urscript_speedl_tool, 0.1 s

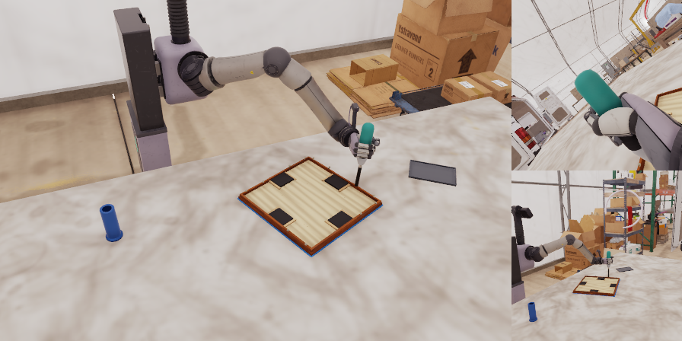R 356 734 1049, 84 -9 -53, -54 -9 -84, 0, tips 30 50 88, 16 28 65, 4 26 63, -8 23 59. Base. Camera 914, 0 61 79, 100 0 0

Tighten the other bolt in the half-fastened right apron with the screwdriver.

speedl(in_tool([0.003, -0.002, 0.002, 0.00, 0.00, 0.00]), a=5)
rq_move(255)
set_thumb([0.000, 0.000, 0.000])
set_index([0.000, 0.000, 0.000])
set_middle([0.000, 0.000, 0.000])
set_ring([0.000, 0.000, 0.000])
set_base([0.000, 0.000, 0.00])
